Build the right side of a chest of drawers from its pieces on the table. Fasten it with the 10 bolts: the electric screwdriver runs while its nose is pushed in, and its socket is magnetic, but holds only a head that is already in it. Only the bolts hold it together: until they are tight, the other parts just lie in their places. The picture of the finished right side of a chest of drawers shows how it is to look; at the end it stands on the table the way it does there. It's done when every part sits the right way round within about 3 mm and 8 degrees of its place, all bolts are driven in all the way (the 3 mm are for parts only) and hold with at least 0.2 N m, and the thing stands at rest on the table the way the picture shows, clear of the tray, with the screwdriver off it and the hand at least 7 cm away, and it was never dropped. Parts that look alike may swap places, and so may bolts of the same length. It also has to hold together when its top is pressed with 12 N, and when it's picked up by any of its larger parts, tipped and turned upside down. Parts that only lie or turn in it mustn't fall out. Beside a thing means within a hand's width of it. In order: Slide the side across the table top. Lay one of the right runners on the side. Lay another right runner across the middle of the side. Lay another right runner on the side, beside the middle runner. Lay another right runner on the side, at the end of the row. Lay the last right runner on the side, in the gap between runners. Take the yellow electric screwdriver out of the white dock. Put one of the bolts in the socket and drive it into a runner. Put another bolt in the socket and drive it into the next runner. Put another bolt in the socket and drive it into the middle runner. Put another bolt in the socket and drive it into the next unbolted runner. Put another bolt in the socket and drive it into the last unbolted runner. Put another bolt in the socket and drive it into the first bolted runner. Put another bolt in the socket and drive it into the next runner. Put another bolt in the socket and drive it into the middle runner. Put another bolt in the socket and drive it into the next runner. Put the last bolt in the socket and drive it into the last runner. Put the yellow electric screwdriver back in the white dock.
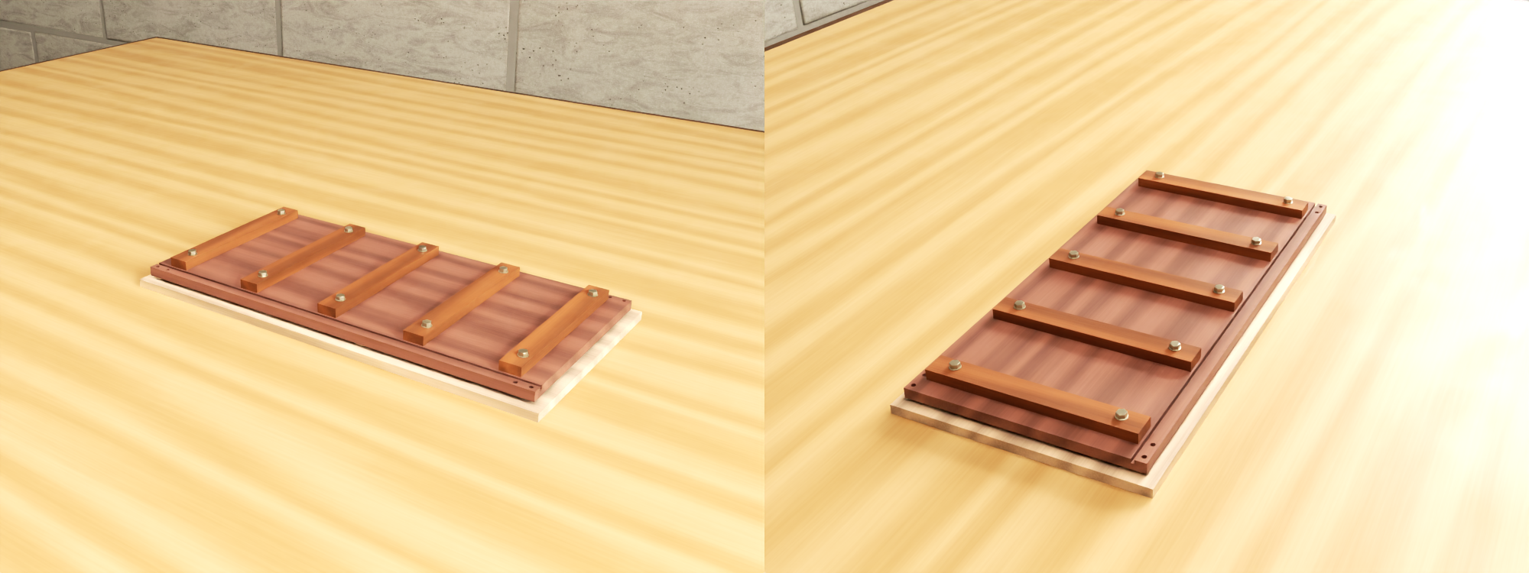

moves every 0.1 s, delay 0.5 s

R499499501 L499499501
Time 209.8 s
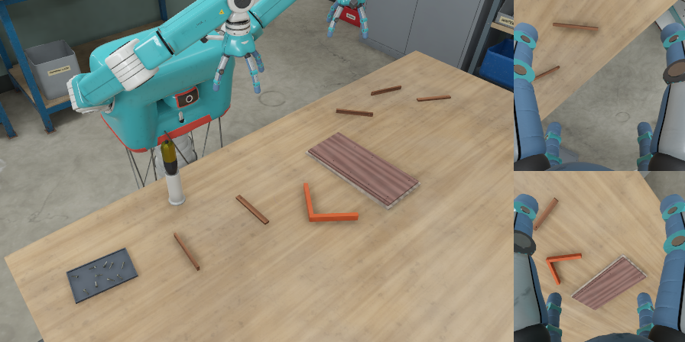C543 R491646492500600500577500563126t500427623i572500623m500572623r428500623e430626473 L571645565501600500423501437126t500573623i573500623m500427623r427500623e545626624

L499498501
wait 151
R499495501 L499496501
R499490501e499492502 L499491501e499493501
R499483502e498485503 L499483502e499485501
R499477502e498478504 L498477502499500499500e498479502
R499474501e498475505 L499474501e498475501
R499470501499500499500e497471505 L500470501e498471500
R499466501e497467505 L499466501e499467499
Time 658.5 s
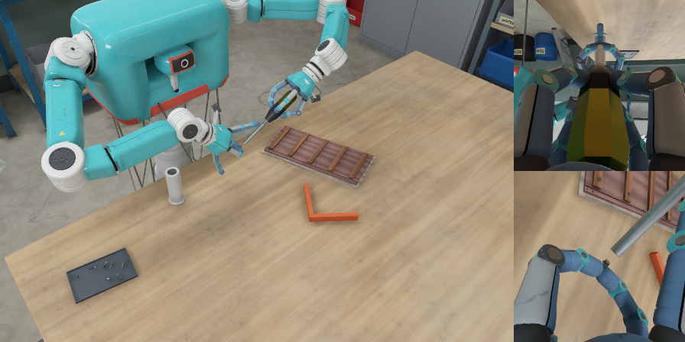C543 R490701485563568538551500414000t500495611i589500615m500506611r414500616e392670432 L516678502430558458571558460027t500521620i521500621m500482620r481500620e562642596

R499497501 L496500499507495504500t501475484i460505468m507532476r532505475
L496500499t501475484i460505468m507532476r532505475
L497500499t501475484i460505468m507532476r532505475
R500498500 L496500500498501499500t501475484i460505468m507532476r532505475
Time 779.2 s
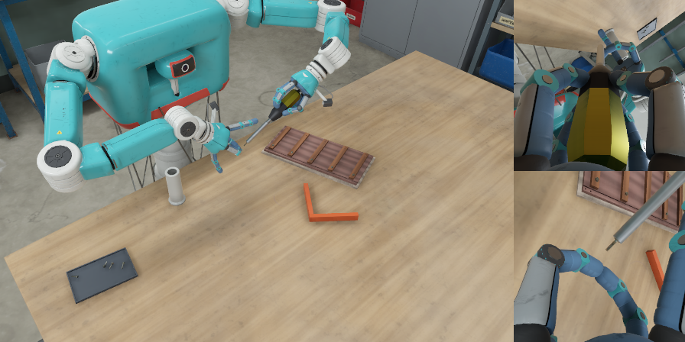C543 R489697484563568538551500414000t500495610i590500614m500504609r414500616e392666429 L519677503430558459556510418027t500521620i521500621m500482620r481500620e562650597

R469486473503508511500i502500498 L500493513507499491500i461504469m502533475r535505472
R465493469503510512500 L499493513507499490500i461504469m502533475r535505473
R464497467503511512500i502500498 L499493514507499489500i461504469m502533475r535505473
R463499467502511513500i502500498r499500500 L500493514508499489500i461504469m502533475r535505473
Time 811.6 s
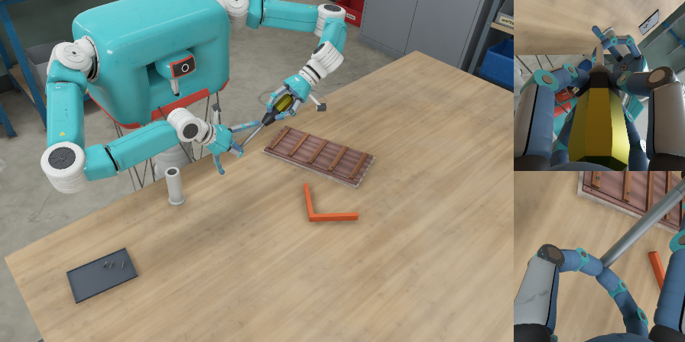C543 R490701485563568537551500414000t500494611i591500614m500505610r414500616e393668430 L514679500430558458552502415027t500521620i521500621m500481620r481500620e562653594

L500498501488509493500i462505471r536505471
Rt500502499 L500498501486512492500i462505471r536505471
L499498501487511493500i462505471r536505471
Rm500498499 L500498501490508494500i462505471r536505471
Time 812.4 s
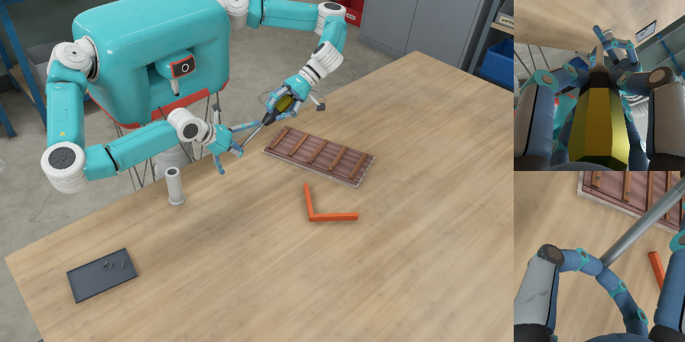C543 R490700485563568537551500414000t500495611i591500614m500505610r414500616e393668430 L514680500430558458557510418027t500521620i521500621m500481620r481500620e562652594

Li462505471r536505471
Li462505471r536505471
Li462505471r536505471
Li462505471r536505471
Li462505471r536505471
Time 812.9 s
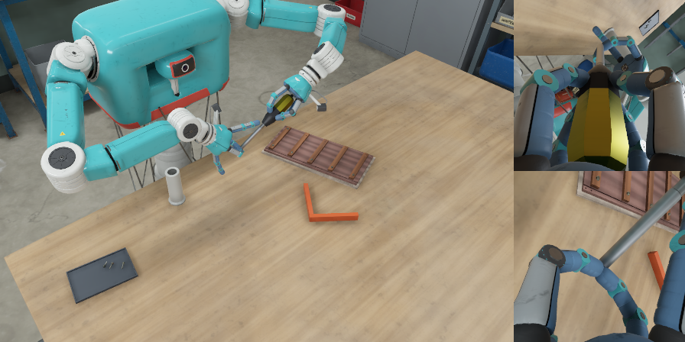C543 R490700485563568537551500414000t500495611i590500614m500505610r414500616e393668430 L514680500430558458551500414027t500521620i521500621m500481620r481500620e562653594

Li462505471r536505471
Li462505471r536505471
Li462505471r536505471
Li462505471r536505471
Li462505471r536505471
L500497501i462505471r536505471
L501497502i462505471r536505471
L502496502i462505471r536505471
L503494503i462505471r536505471
L504493504i462505471r536505471
L506493504499501500500i462505471r536505471
L506494504i462505471r536505471
L505495504500500500500i462505470m500533475r536505471
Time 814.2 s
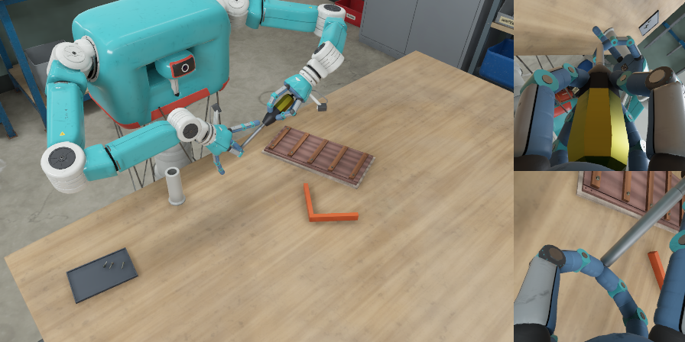C543 R490700485563568537551500414000t500495611i591500614m500505610r414500616e393668430 L515679500430558458551500414027t500521620i521500621m500481620r481500620e562653594

Rm500498499 Li462505470r536505471
Li462505470r536505471
L500497501i462505470r536505471
R500499500t500502499 Li462505470r536505471
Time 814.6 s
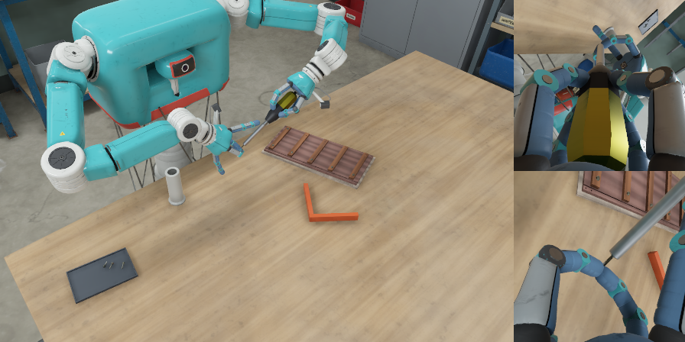C543 R490700485563568537551500414000t500495611i591500614m500505610r414500616e393668430 L517678501430558458551499414027t500521620i521500621m500481620r481500620e562653595

Li462505471r536505471
Li462505471r536505471
R499498501 Li462505470r536505471
Li462505470r536505471
Li462505470r536505471
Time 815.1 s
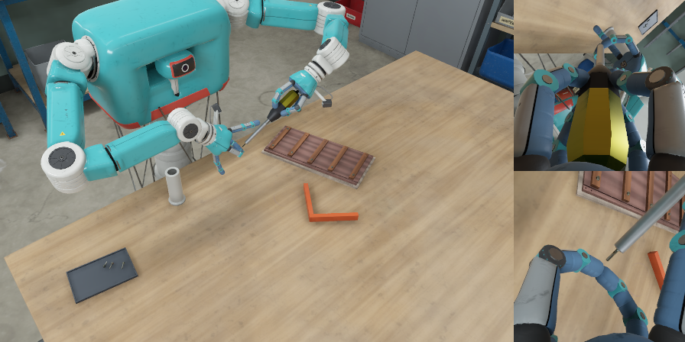C543 R490701485563568537551500414000t500495611i591500614m500505610r414500616e393668430 L518677502430558458551500414027t500521620i521500621m500481620r481500620e562652596

Li462505471r536505471
Li462505471r536505471
Li462505470r536505471
Li462505470r536505471
Li462505470r536505471
Li462505470r536505471
Li462505470r536505471
Li462505470r536505471
Li462505470r536505471
Li462505470r536505471
Li462505470r536505471
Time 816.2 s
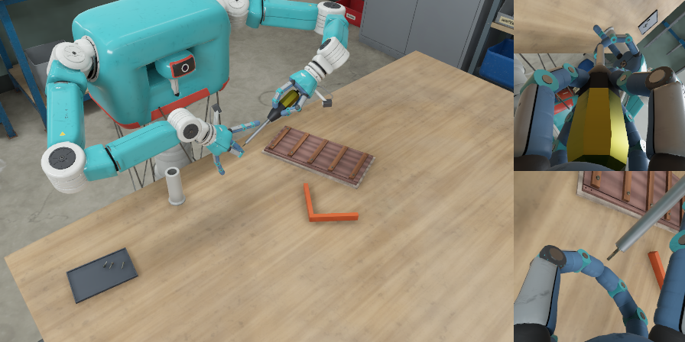C543 R490701485563568537551500414000t500496611i591500614m500505610r414500616e393668430 L518677502430558458551500414027t500521620i521500621m500481620r481500620e562652596

Li462505470r536505471
Li462505470r536505471
Li462505470r536505471
Li462505470r536505471
Li462505470r536505471
Li462505470r536505471
Li462505470r536505471
Li462505470r536505471
Li462505470r536505471
Li462505471r536505471
Li462505471r536505471
Li462505471r536505471
Li462505471r536505471
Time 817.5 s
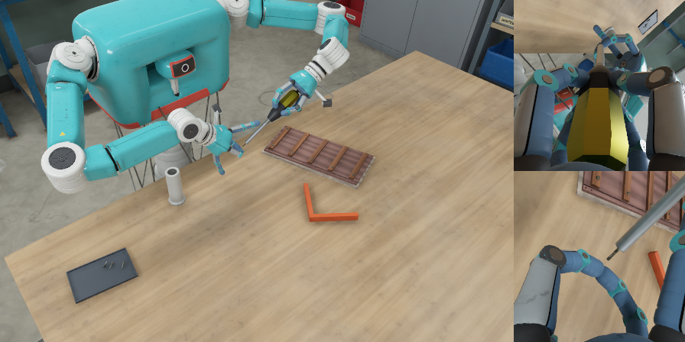C543 R490701485563568537551500414000t500496611i591500614m500505610r414500616e393668430 L518677502430558458551500414027t500521620i521500621m500481620r481500620e562652596

R497496499 Li462505471r536505471
R494492497501501501500 L501498502i462505471r536505471
R489485493504504503500t500501499i501500499m500499499r498500499 L504498503i462505471r536505471
R485478488507509507500t500497500i503500497m500503500r495500497 L507497505i462505471r536505471
R481474483511516511500t500493500m500507501r493500495 L509497507i462505471r536505471
R479472480516523516500t500492500i504500497m500508501r492500494 L511497508500500499500i462505471r536505471
R479475478519527519500m500506501 L511496509502499498500i462505471r536505471
R481480477520530520500i503500497 L510495509503499496500i462505470r536505471
R482488476519531519500i503500497 L508495509505499494500i462505470r536505471
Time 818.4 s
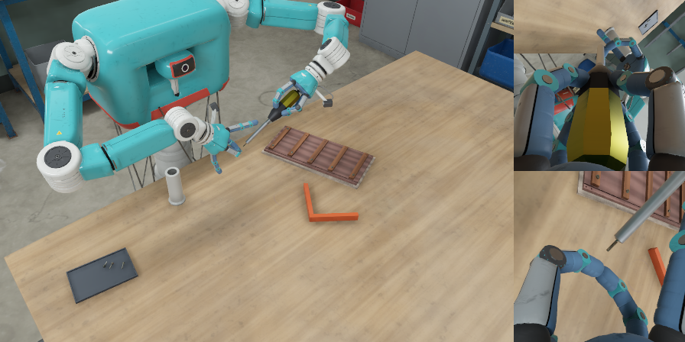C543 R488698483562568538549503413000t500496611i591500614m500505610r414500616e391666429 L519677503430558458551500414027t500521620i521500621m500481620r481500620e562652597

R482494476519532519500i503500497e483485498 L507494510507498493500i462505470r536505471
R481498476518533519500i506500495 L506492509508498492500i462505471r536505471
R480499477517534519500 L506493510508498491500i462505470r536505471
R480499477516534518500i503500497 L506493510508498490500i462505470r536505471
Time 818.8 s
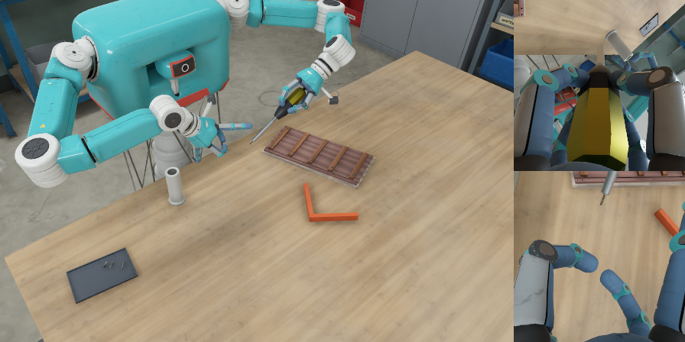C543 R481689475559573535523526406009t500489611i591500613m500511611r406500610e383658427 L523677505430559459551500414027t500521620i521500621m500481620r481500620e562651600

R481498476516535517500i501500498 L506492510508498490500i462505470r536505471
R481497476515535517500i501500499 L505493509508497491500i462505470r536505471
R480497476514536517500i503500497 L505493509507497491500i462505471r536505471
R480498476513537516500i503500497 L506493510507497491500t500476486i462505471r536505471
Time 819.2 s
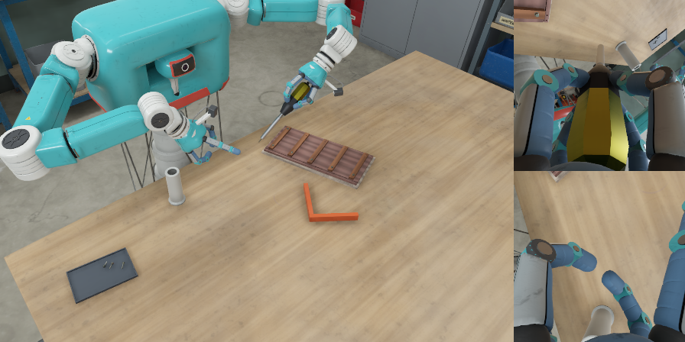C543 R471685464551580530463552423012t500487611i592500612m500513611r404500609e376652426 L527676509438570463554503416027t500521620i521500621m500481620r481500620e562645601

R480498477513537515500i503500497 L506493510508497490500i462505470r536505471
R480498477512537515500i502500498 L506493510508497490500i462505470r536505471
R480498476511538515500i502500498 L505492510507498490500t500476485i462505470r536505471
R480498476510538514500 L505493510507497491500i462505470r536505471
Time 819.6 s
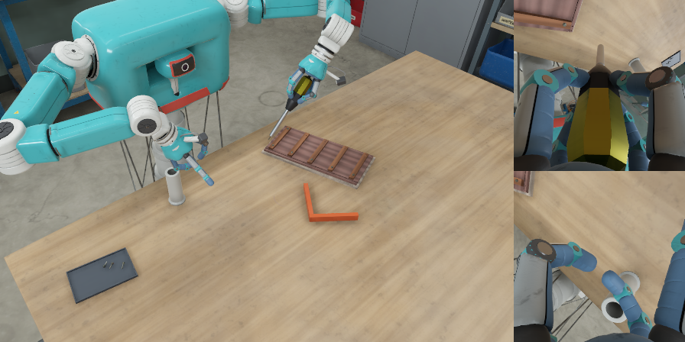C543 R463686454543586526420550467012t500487611i593500611m500513611r404500609e369648426 L530674513450581470557505418027t500521620i521500621m500481620r481500620e562639601

R480497477509538514500i502500498 L505493509507497491500i462505470r536505471
R480499477508539513500i502500498e491487503 L505494509507497490500i462505470r536505471
R480501477507539513500 L505494509507497490500i462505470r536505471
R480506476506540512500i502500498 L504494509506497490500i462505470r536505471
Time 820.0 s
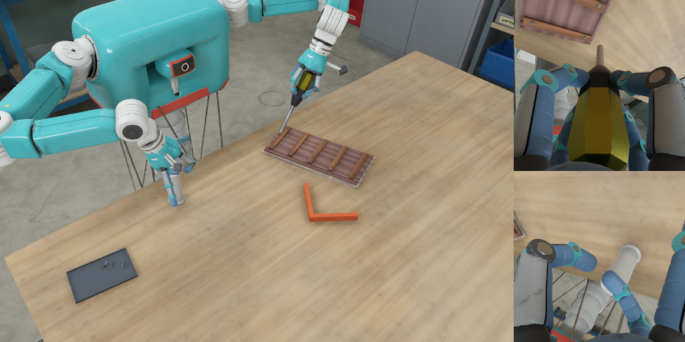C543 R454685443536591521408530524012t500487611i594500611m500513611r404500609e364643426 L533673517464590478562506422027t500521621i521500621m500481620r481500620e562634601

R480512476505540512500i502500498 L505495510507497490500i462505470r536505471
R481515476504540511500i502500498 L506494508506497490500i462505470r536505471
R480518477504540510500i502500498 L505495508505497491500i462505470r536505471
R480521477503541510500 L503498506504498493500i462505470r536505471
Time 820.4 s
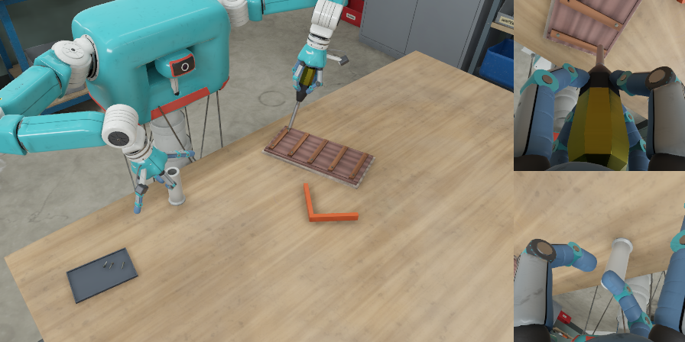C543 R446685433527595516433506574012t500487611i593500612m500513611r404500609e359638428 L536671521477596486566505425027t500521620i521500621m500481620r481500620e561629599

R481523476502541510500 L502500504503499496500i462505470r536505471
R482523476501541509500i504500497 L501503502502499498500i462505470r536505471
R481523476500541508500 L500505502i462505470r536505471
R481523478499540507500 L499506501i462505470r536505471
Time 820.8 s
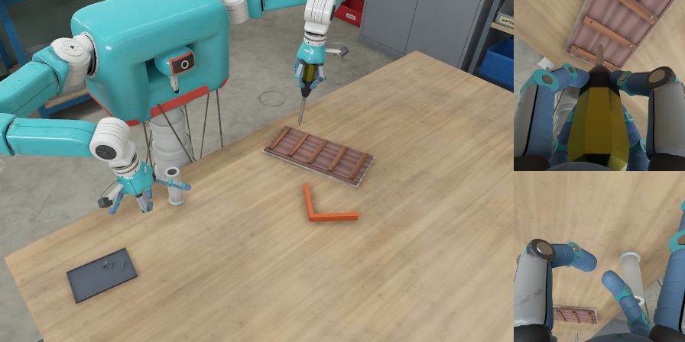C543 R438690422518598511486492599012t500487611i591500613m500513611r404500609e356637429 L539670525492600495570501428027t500521620i521500621m500481620r481500620e561625598

R483523479498537506500i503500497 L499506501i462505470r536505471
R487523484498529505500i503500497 L499505500i462505470r536505471
R491522490498521504500i503500497 L499505500i462505470r536505471
R494517495498512502500e502504498 L499503500i462505470r536505471
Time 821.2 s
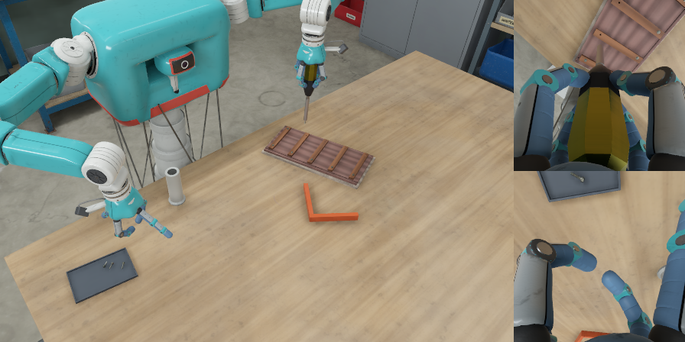C543 R430701412509599506546490588012t500487611i590500614m500513611r404500609e355639429 L541671527500600499572500430027t500521620i521500621m500481620r481500620e561625597

R497511498 L499501501i462505470r536505471
R499504499 Li462505470r536505471
Li462505470r536505471
R499499501500500500500 Li462505470r536505471
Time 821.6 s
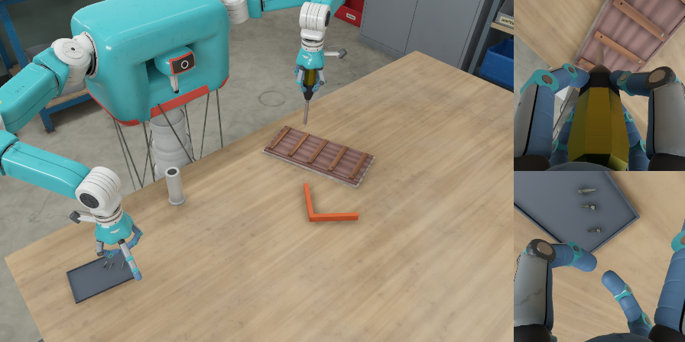C543 R423710403502600502583497556012t500487611i593500611m500513611r404500609e356643429 L541674527500600499572500430027t500521620i521500621m500481620r481500620e561626597

Li462505470r536505471
Li462505470r536505471
Li462505470r536505471
Li462505470r536505471
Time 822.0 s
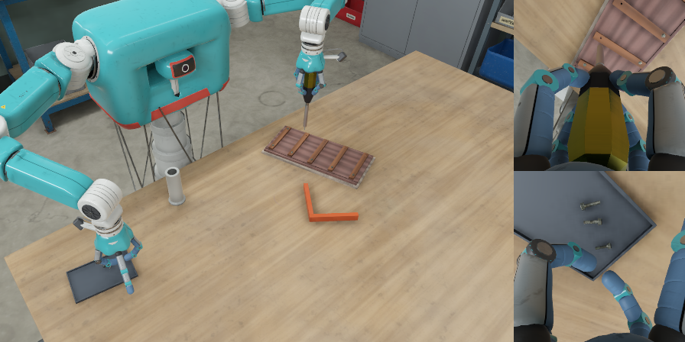C543 R422718400500600500590500543012t500487611i593500611m500513611r404500609e356645428 L541677527500600499572500430027t500521620i521500621m500481620r481500620e561629597

Li462505470r536505471
Li462505470r536505471
Li462505470r536505471
Li462505470r536505471
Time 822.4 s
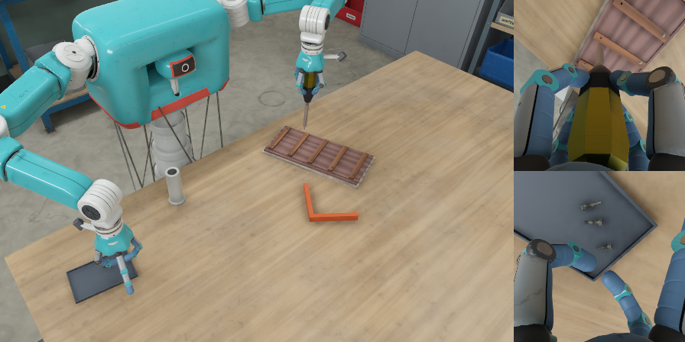C543 R421718401500600500590500543012t500487611i593500611m500513611r404500609e357645428 L541677527500600499572500430027t500521620i521500621m500481620r481500620e561629597

Li462505470r536505471
Li462505470r536505471
Li462505470r536505471
Li462505470r536505471
Li462505470r536505471
Li462505470r536505471
Li462505470r536505471
Li462505470r536505471
Li462505470r536505471
Li462505470r536505471
L500498501i462505470m500533474r536505471
L501501501i462505470r536505471
L503505501i462505471r536505471
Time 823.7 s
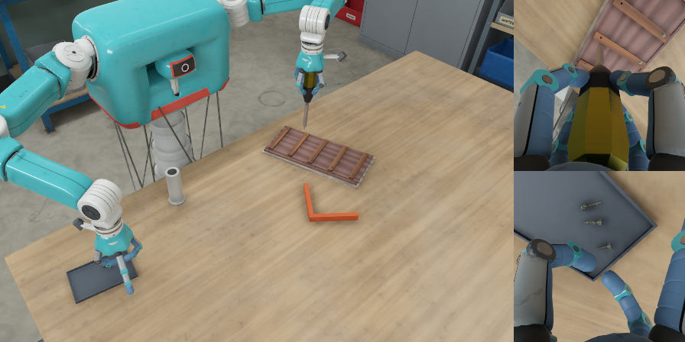C543 R421718401500600500590500543012t500487611i593500611m500513611r404500609e357645428 L541677527500600499572500430027t500521620i521500621m500481620r481500620e561629596

L503507500i462505471r536505471
L502507500i462505471r536505471
L500504500i462505471r536505471
L500501501i462505471r536505471
Li462505471r536505471e499497501
Li462505471r536505471
